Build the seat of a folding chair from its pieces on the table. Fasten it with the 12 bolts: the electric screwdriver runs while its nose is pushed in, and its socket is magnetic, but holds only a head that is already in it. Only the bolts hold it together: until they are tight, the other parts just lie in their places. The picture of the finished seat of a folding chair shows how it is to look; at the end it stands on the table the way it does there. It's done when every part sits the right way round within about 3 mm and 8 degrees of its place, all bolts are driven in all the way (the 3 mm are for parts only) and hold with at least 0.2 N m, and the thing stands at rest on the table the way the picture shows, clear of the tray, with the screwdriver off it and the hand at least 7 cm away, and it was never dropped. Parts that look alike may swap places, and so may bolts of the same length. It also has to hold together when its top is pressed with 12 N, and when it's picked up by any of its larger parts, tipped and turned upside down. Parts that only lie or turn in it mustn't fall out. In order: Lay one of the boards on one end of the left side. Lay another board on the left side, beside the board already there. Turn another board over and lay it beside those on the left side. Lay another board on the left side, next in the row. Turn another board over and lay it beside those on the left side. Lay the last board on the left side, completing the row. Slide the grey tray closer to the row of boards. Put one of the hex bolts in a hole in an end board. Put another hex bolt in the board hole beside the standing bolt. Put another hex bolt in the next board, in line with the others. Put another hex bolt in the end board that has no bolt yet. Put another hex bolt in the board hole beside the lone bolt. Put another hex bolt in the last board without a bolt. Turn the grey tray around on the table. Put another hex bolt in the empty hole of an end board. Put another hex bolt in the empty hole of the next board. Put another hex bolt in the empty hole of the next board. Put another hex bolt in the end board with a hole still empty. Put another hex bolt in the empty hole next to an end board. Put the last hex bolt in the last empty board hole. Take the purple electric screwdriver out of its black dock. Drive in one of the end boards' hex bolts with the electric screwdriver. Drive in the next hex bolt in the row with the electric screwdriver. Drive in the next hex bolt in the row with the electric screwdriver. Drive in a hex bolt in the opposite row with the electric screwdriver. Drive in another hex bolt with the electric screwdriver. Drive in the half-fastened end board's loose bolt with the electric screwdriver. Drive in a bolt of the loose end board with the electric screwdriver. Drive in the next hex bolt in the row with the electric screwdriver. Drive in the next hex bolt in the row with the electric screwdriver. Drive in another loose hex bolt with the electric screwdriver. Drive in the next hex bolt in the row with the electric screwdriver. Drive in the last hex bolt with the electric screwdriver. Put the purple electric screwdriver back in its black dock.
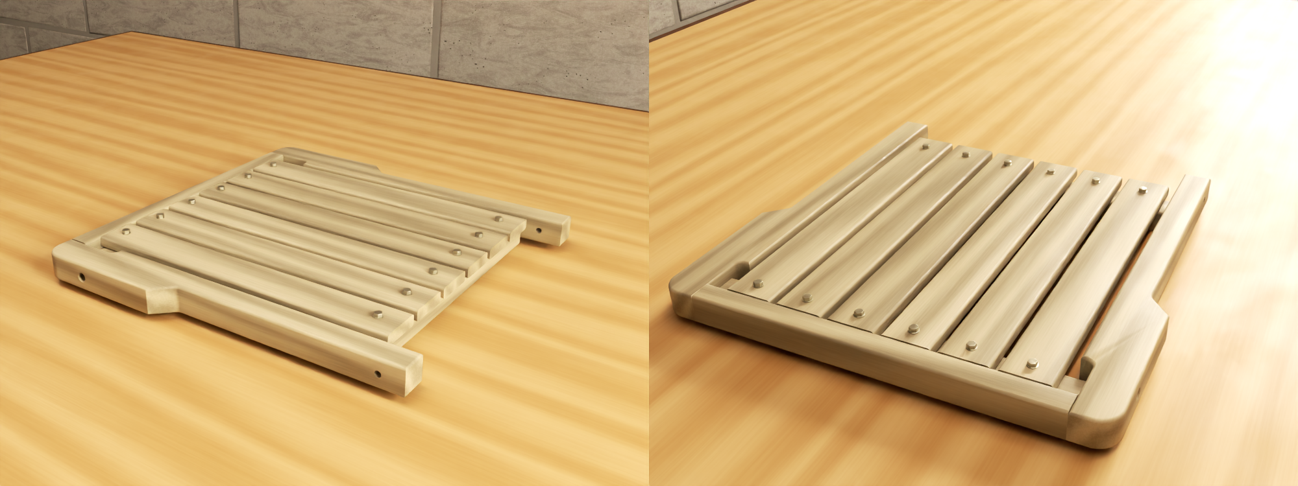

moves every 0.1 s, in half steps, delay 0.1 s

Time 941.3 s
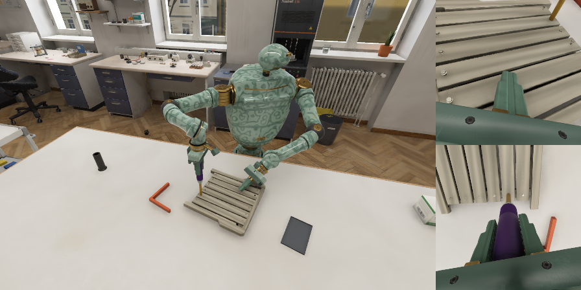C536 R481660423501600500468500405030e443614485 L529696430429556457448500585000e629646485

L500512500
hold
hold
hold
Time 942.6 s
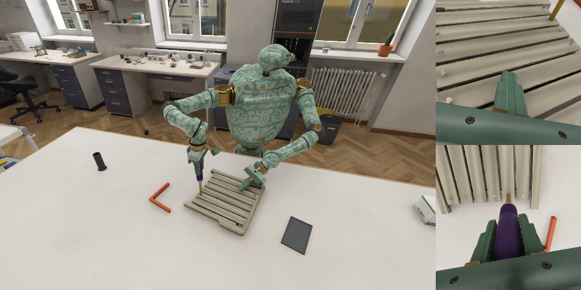C536 R481659423501600500468500405030e443615484 L529696430429556457448500585000e630647485

R500474497
R497466493
R495474487
R489486478
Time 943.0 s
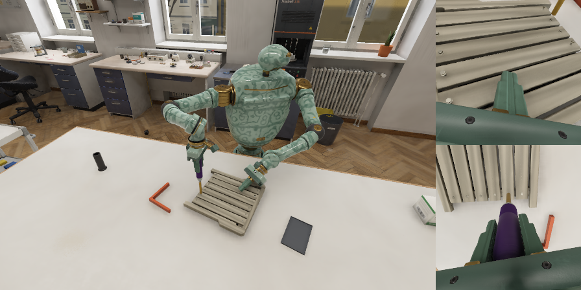C536 R480654422502600500468500405030e444613483 L529696430429556457448500585000e630647485

R487492476
R488496482
R492498490
hold
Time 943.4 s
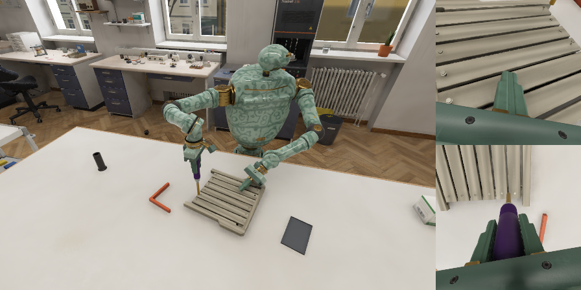C536 R478653418502600500468501405030e446613481 L528696429429556457448500585000e630646485

R501498498
hold
hold
hold
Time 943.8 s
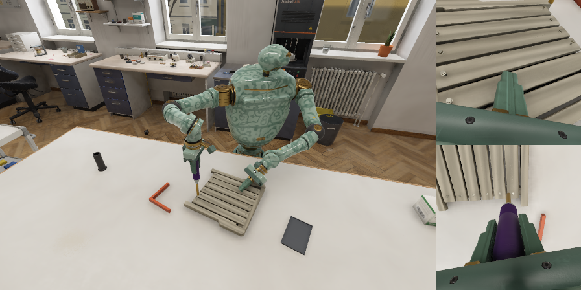C536 R478653418502600500468500405030e446613481 L528696429429556457448500585000e630646485

hold
hold
hold
hold
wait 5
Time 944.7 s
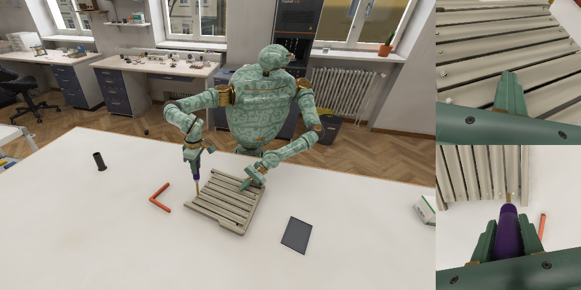C536 R478653418502600500468500405030e446613481 L528696429429556457448500585000e630647485

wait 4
R498500499
R495504494
R492508490
R494510488
R494510491
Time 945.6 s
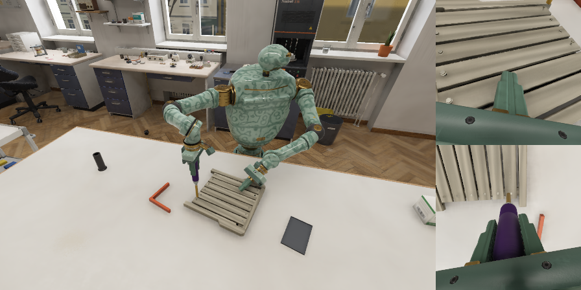C536 R477654416502600500468501405030e446613480 L528696430429556457448500585000e630647485

R496510495
R498510499
R500510500
R500510500
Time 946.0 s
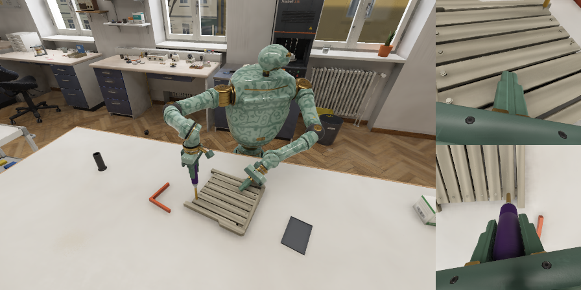C536 R476657415502600499468500405030e446614480 L529696430429556457448500585000e630646485

R500512500
R500510500
hold
R499508502
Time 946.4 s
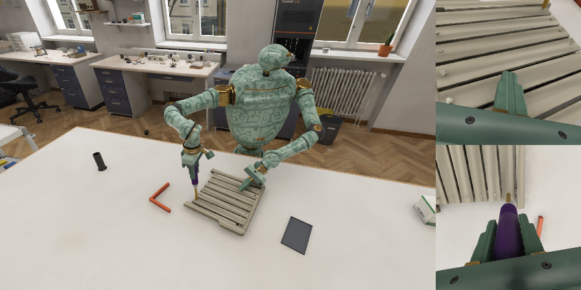C536 R476658415501600499468500405030e446615480 L529696430429556457448500585000e630647485

R499508502
R500510500
hold
hold
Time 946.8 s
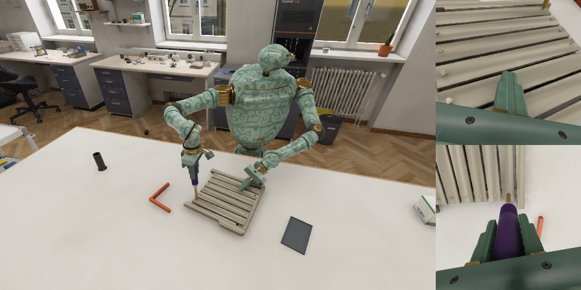C536 R476658415501600499468500405030e446615481 L529696430429556457448500585000e630647485

R500508500
R500510500
hold
hold
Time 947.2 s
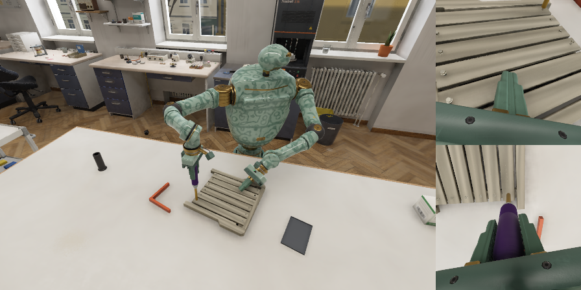C536 R476658415501600499468500405030e446615480 L529696430429556457448500585000e630647485

hold
hold
R499508502
hold
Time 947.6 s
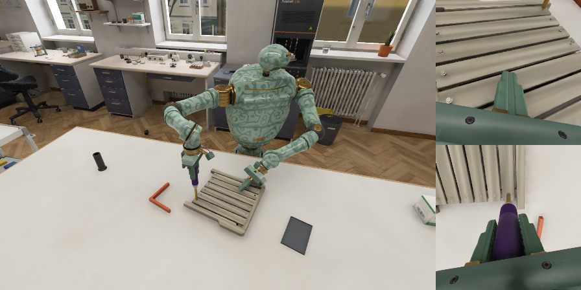C536 R476658415501600499468500405030e446615481 L529696430429556457448500585000e630647485

R500508500
hold
hold
hold
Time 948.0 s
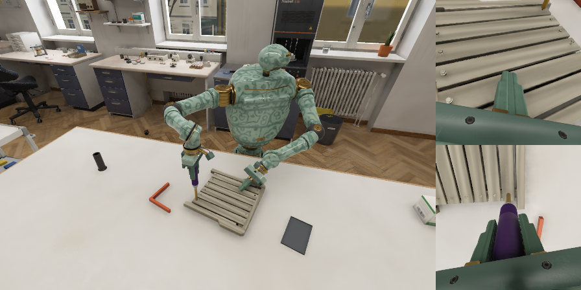C536 R476659415501600499468500405030e446615481 L529696430429556457448500585000e630647485

hold
hold
hold
hold
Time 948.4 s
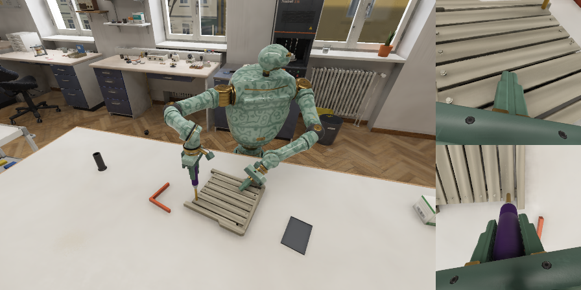C536 R476659415501600499468500405030e446615481 L529696430429556457448500585000e630647485

hold
hold
hold
R500508500
